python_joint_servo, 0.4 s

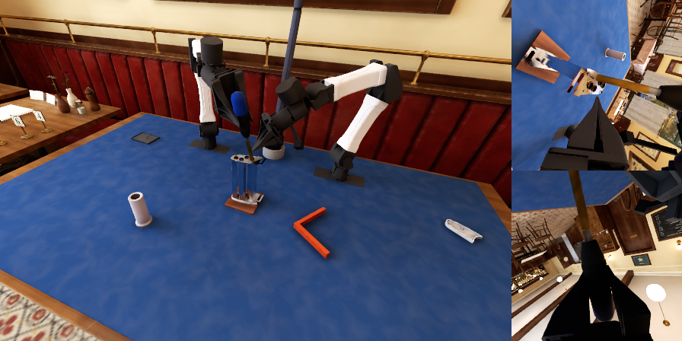R joints 37 -10 104 7 75 11, 385 11 318, 60 78 -19, -74 63 24, 34. L joints 51 -21 126 22 84 -94, 317 22 203, 42 -69 -59, 31 -50 81, 0. Camera 900 226 560, -77 -26 -58, -35 94 4
right.servo_j([0.646, -0.174, 1.820, 0.121, 1.304, 0.190])
right.gripper.move(0.034)
left.servo_j([0.897, -0.372, 2.196, 0.382, 1.474, -1.642])
left.gripper.move(0.000)

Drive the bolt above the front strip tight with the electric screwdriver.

right.servo_j([0.654, -0.178, 1.832, 0.113, 1.314, 0.190])
right.gripper.move(0.024)
